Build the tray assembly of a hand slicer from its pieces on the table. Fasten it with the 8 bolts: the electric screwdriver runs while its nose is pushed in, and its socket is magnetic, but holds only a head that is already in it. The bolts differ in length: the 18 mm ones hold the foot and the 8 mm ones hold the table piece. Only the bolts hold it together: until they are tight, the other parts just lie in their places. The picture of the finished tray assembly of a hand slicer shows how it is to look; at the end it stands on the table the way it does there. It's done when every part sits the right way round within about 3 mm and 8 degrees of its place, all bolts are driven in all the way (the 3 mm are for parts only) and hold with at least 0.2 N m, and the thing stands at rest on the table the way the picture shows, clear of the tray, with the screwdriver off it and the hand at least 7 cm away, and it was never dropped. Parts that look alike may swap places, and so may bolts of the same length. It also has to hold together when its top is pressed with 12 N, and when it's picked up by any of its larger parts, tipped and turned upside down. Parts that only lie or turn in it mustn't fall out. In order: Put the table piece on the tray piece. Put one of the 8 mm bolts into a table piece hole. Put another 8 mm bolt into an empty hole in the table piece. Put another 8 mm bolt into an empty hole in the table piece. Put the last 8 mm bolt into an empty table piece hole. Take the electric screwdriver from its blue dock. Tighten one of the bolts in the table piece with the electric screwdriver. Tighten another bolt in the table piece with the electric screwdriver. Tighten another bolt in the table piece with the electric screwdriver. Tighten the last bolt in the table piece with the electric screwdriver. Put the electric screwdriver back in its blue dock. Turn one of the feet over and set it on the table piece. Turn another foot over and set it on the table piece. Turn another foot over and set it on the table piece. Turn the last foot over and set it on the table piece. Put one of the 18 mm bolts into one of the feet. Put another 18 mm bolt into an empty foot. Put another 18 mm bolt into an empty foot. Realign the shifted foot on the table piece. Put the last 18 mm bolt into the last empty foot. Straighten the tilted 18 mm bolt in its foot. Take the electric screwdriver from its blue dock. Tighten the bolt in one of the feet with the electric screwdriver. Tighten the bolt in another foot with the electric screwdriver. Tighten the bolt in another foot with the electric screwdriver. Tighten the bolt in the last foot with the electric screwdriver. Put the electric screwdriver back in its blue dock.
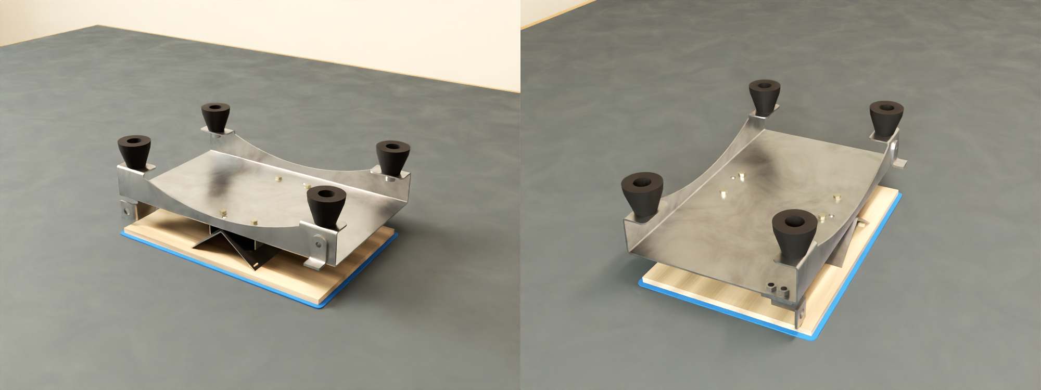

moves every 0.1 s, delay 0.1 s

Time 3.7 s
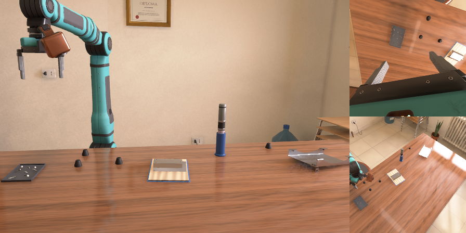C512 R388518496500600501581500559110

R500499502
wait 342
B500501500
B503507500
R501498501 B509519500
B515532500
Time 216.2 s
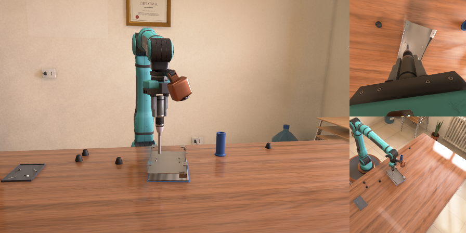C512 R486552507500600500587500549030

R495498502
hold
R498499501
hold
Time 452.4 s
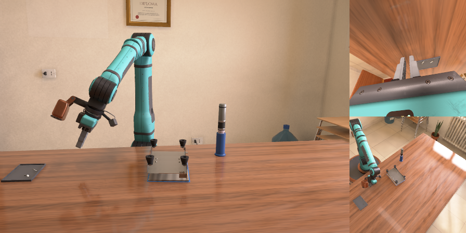C512 R411583510458591498507501400011

R443508482496525479500
R445507480494524479500
R448506480493523481500
R452508481492522483500
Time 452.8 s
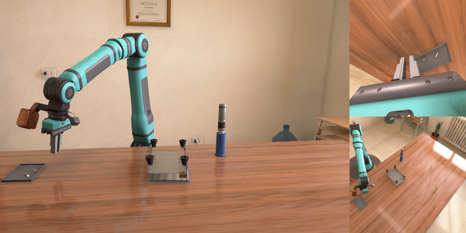C512 R391587504485599505476501403011

R461515486493518486500
R472522491494513490500
R484522496497507495500
R493518499
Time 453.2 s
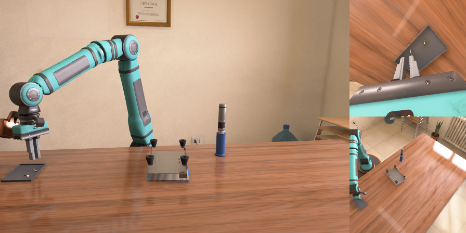C512 R374592497508600496452501413011

R498509501
R500504501
hold
hold
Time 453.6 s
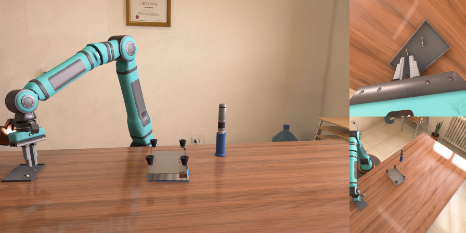C512 R372597496509599495449501414011

hold
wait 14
R500501501
R500504500499499500500
R500506499
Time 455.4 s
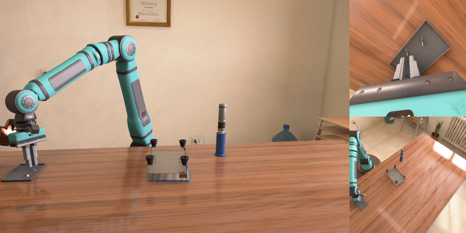C512 R372598496509600495449500414011

R501506499
R501505500
R501504500
hold
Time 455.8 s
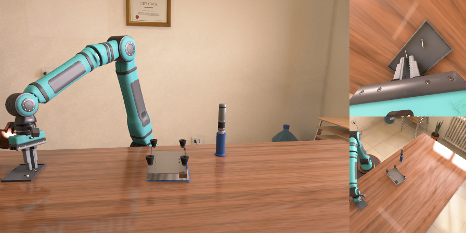C512 R372600496509599495450500413011

R500501501
hold
R500499501500500500489
hold
hold
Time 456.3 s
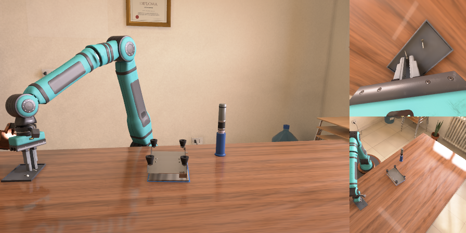C512 R372601496509599495450500413006

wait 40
R501495501
R501489502
R502477501500499501500
R504466501501498501500
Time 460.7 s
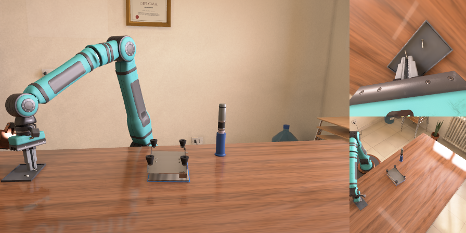C512 R372600495509599495450500413006

R514458500502494504500
R527456500504490507500
R542464499505486511500
R552475497506482515500
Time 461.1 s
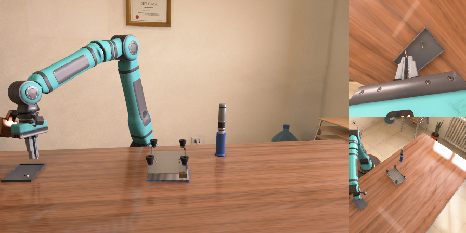C512 R375589495506600497454500411006

R557485495506480517500
R559488494505478518500
R559490495503478518500
R558491496502478518500
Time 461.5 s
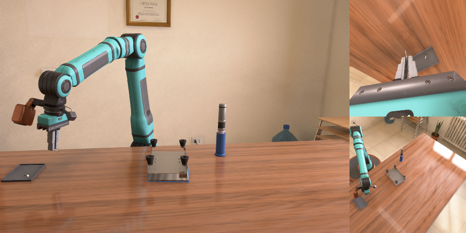C512 R395580494485599504477500403006

R559493496501479518500
R560494493500479518500
R561494492498478518500
R561493491497478518500
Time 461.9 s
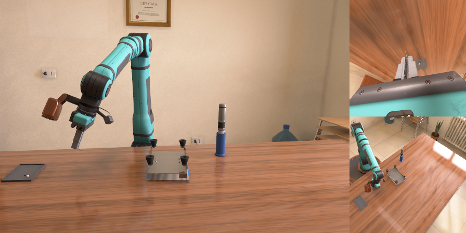C512 R416578492462593498504500400006

R561492491496478517500
R562492491495479517500
R561491490493479517500
R560490490492478517500
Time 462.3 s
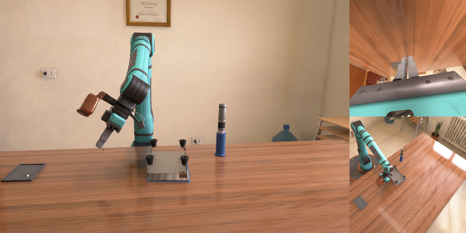C512 R437575489445582482530499405006

R560490489491478516500
R562491489490478515500
R564492489489479514500
R566492490488478514500
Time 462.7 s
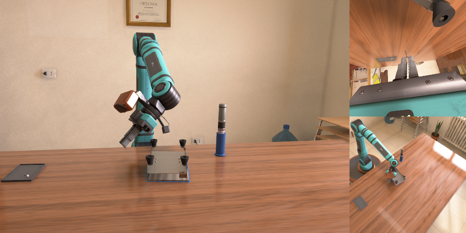C512 R456573485438568462552499414006

R566491491487478513500
R566491492486478513500
R565490491486479511500
R563490490485479510500
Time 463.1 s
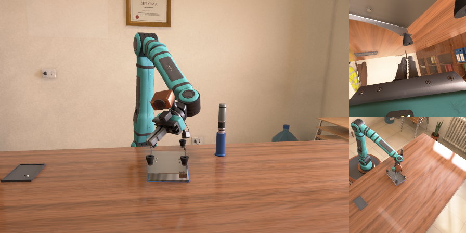C512 R479570482441550437572498431006

R557492490486481508500
R548497491488484506500
R534504494491489504500
R520511497495493503500
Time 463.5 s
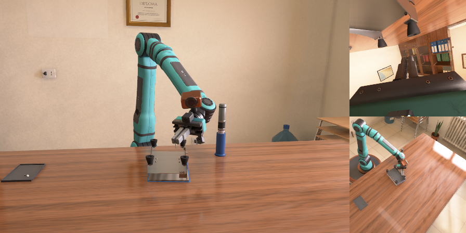C512 R503567479455529415588498453006

R508513500
R502511501
R499507501
R499505501
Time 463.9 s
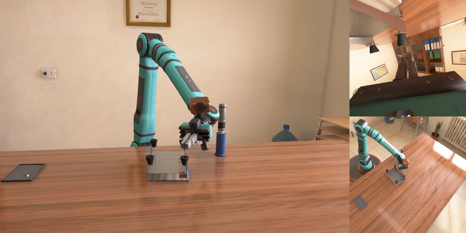C512 R509571478460524411591498459006

R499503501
R499502501
hold
hold
